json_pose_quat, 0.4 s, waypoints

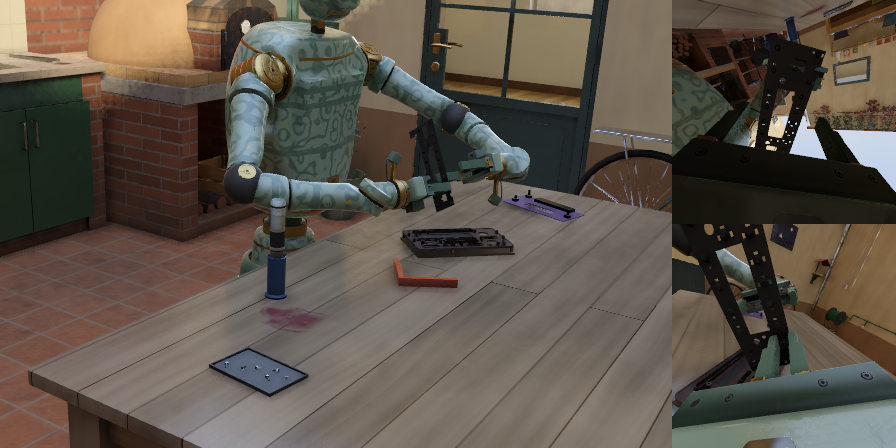R 511 -66 176, 42 91 0, 78 -36 50, 14. L 495 9 200, -43 -90 1, 78 -36 51, 92. Base. Camera 1328 -1839 692, -51 81 -30, 84 54 5
{"right": {"position": [0.511, -0.066, 0.176], "rotation": [0.211, -0.478, -0.523, -0.674], "gripper": 0.014}, "left": {"position": [0.495, 0.009, 0.200], "rotation": [0.524, 0.673, 0.209, -0.478], "gripper": 0.092}, "base": [0.000, 0.000, 0.000]}

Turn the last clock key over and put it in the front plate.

{"right": {"rotation": [0.211, -0.477, -0.523, -0.674], "gripper": 0.009}, "left": {"position": [0.479, -0.025, 0.200], "rotation": [0.528, 0.669, 0.207, -0.481]}}
